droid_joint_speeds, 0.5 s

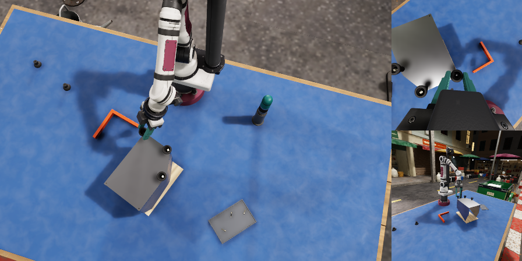R joints -6 -8 136 -40 49 61, 284 -44 216, 25 -28 -93, -75 -66 0, 30. Camera 560 228 1307, -29 -10 -95, -29 96 -1

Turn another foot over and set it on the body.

[0.00, 0.05, 0.04, -0.03, -0.09, 0.10, 0.45]
